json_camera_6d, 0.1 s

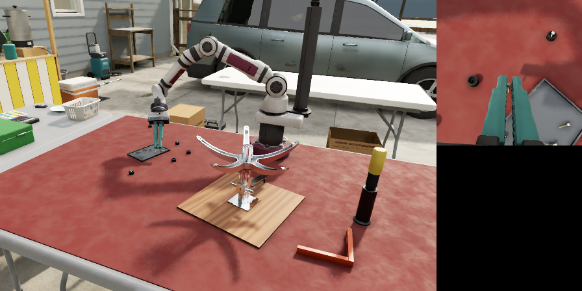R -237 -1 1226, 4 94 -35, -100 3 -2, 6. Camera 557, 3 -92 -40
{"arm": {"position": [-0.237, -0.001, 1.226], "rotation": [0.008, -0.348, -0.938, -0.999, 0.031, -0.020], "gripper": 0.006}}

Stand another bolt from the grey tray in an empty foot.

{"arm": {"position": [-0.231, -0.002, 1.222], "rotation": [0.024, -0.502, -0.864, -0.998, 0.033, -0.047], "gripper": 0.000}}
